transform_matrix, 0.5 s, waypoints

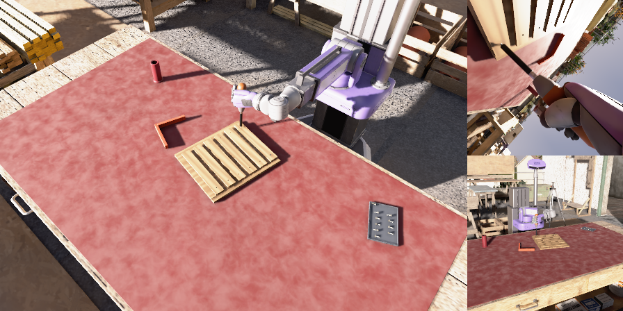R 546 -190 165, -64 -76 -11, 76 -61 -23, 0, tips 36 65 102, 19 32 74, 6 29 74, -8 26 69, -20 27 70. Base. Camera 1391 502 1092, -48 -41 -77, -64 77 0
matrix: -0.105 0.762 -0.639 0.546 0.227 -0.607 -0.761 -0.190 -0.968 -0.225 -0.110 0.165; gripper: 0.000; thumb: 0.036 0.065 0.102; index: 0.019 0.032 0.074; middle: 0.006 0.029 0.074; ring: -0.008 0.026 0.069; little: -0.020 0.027 0.070
base: 0.000 0.000 0.000

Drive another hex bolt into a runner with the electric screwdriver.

matrix: -0.103 0.762 -0.639 0.545 0.228 -0.607 -0.761 -0.191 -0.968 -0.224 -0.111 0.161; thumb: 0.034 0.070 0.099; index: 0.019 0.030 0.061; middle: 0.006 0.028 0.072; ring: -0.009 0.029 0.052; little: -0.017 0.027 0.051
